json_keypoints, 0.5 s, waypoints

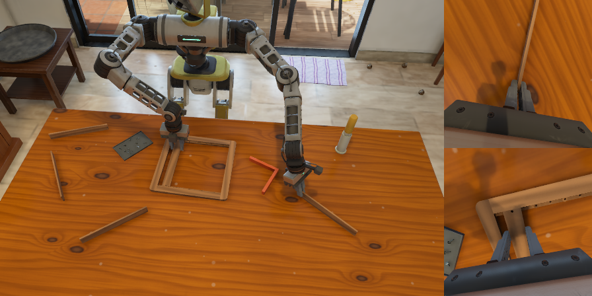R 415 -43 20, 0 0 -100, 6 100 0, 31. L 607 473 25, 22 27 -94, 77 -63 0, 5. Base. Camera 1367 229 1171, -64 -5 -77, -8 100 0
{"right": {"points": [415.2, -43.2, 139.5, 413.5, -68.6, 19.5, 416.6, -17.4, 19.6]}, "left": {"points": [580.7, 440.2, 137.0, 617.0, 464.9, 24.6, 597.5, 480.9, 24.7]}, "base": [0.0, 0.0, 0.000]}

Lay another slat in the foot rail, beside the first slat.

{"right": {"points": [415.3, -42.9, 138.4, 413.1, -75.9, 18.4, 417.0, -9.8, 18.4]}, "left": {"points": [580.6, 441.0, 151.4, 614.9, 467.2, 39.0, 599.2, 480.1, 39.1]}}
